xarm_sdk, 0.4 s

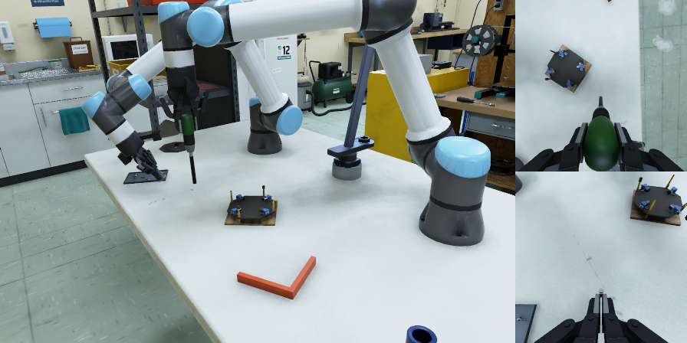R 587 -257 841, -47 23 -86, 45 89 -1, 2. L 536 -81 1036, 0 0 -100, 100 -9 0, 36. Camera 917 860 1295, -50 -78 -38, -83 55 -5
right.set_servo_cartesian([587.4, -256.8, 841.4, -179.2, -31.2, 152.7])
right.set_gripper_position(17)
left.set_servo_cartesian([536.4, -80.8, 1035.8, -180.0, -0.1, 85.0])
left.set_gripper_position(361)

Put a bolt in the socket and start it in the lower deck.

right.set_servo_cartesian([605.0, -170.1, 839.5, -180.0, -56.8, 142.9])
right.set_gripper_position(1)
left.set_servo_cartesian([536.4, -80.8, 1036.5, -180.0, 0.2, 85.0])
left.set_gripper_position(263)
